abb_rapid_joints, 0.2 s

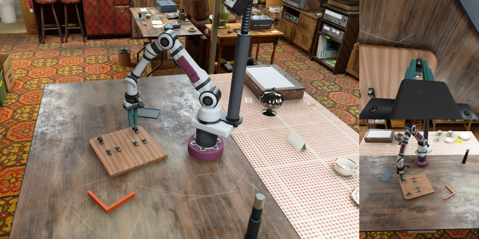R joints 79 36 111 -12 36 31, 68 -380 53, -2 -4 -100, -89 45 0, 14. Camera 1142 506 932, -74 -42 -52, -51 86 3
MoveAbsJ [79.0,36.1,111.0,-11.6,36.2,30.9], vmax, fine, tool0;
g_MoveTo 13.8;

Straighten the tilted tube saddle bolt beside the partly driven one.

MoveAbsJ [79.1,37.3,111.0,-11.3,34.7,31.2], vmax, fine, tool0;
